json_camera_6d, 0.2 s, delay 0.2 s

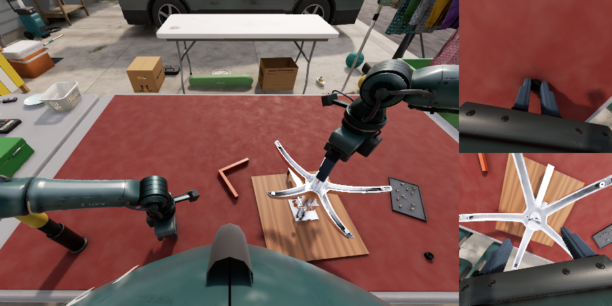R 250 30 475, -1 68 73, 78 -45 43, 88. L -169 231 599, 1 68 73, 25 71 -66, 18. Base. Head 0 47. Camera 615, 0 -68 -73
{"right": {"position": [0.250, 0.030, 0.475], "rotation": [-0.625, -0.576, 0.527, 0.781, -0.449, 0.435], "gripper": 0.088}, "left": {"position": [-0.169, 0.231, 0.599], "rotation": [0.968, -0.187, 0.165, 0.249, 0.708, -0.661], "gripper": 0.018}, "base": [0.000, 0.000, 0.000], "head": [0.001, 0.821]}

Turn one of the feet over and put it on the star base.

{"right": {"position": [0.250, 0.030, 0.475], "rotation": [-0.625, -0.576, 0.527, 0.781, -0.449, 0.434], "gripper": 0.088}, "left": {"position": [-0.169, 0.228, 0.597], "rotation": [0.969, -0.186, 0.166, 0.249, 0.708, -0.661], "gripper": 0.014}, "base": [0.000, 0.000, 0.000], "head": [0.002, 0.821]}
